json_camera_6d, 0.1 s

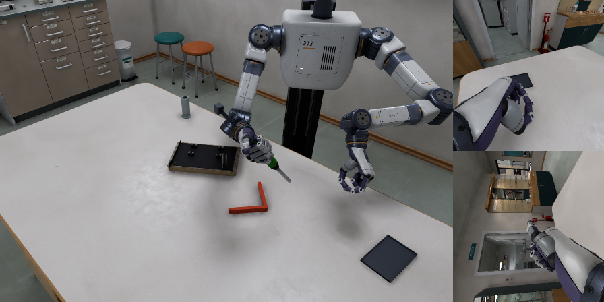R 122 -25 902, 72 -12 -68, -33 81 -48, 0, tips 54 100 78, 22 35 61, 6 28 62, -11 29 67, -28 40 74. L 361 123 1052, -51 83 22, -61 -53 59, 0, tips 18 -39 106, 20 -52 108, 6 -45 62, -10 -43 56, -22 -42 51. Base. Camera 856, 0 -81 -59
{"right": {"position": [0.122, -0.025, 0.902], "rotation": [-0.609, -0.574, -0.547, -0.328, 0.811, -0.485], "gripper": 0.000, "thumb": [0.054, 0.100, 0.078], "index": [0.022, 0.035, 0.061], "middle": [0.006, 0.028, 0.062], "ring": [-0.011, 0.029, 0.067], "little": [-0.028, 0.040, 0.074]}, "left": {"position": [0.361, 0.123, 1.052], "rotation": [-0.603, -0.163, -0.781, -0.615, -0.529, 0.585], "gripper": 0.000, "thumb": [0.018, -0.039, 0.106], "index": [0.020, -0.052, 0.108], "middle": [0.006, -0.045, 0.062], "ring": [-0.010, -0.043, 0.056], "little": [-0.022, -0.042, 0.051]}, "base": [0.000, 0.000, 0.000]}

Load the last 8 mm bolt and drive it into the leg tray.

{"right": {"position": [0.131, -0.023, 0.913], "rotation": [-0.699, -0.503, -0.508, -0.319, 0.855, -0.408], "gripper": 0.000, "thumb": [0.054, 0.100, 0.078], "index": [0.022, 0.036, 0.060], "middle": [0.006, 0.031, 0.059], "ring": [-0.011, 0.031, 0.063], "little": [-0.028, 0.041, 0.073]}, "left": {"position": [0.341, 0.112, 1.081], "rotation": [-0.611, -0.274, -0.742, -0.532, -0.552, 0.642], "gripper": 0.000, "thumb": [0.019, -0.043, 0.104], "index": [0.020, -0.048, 0.105], "middle": [0.006, -0.045, 0.062], "ring": [-0.010, -0.043, 0.056], "little": [-0.021, -0.042, 0.052]}, "base": [0.000, 0.000, 0.000]}
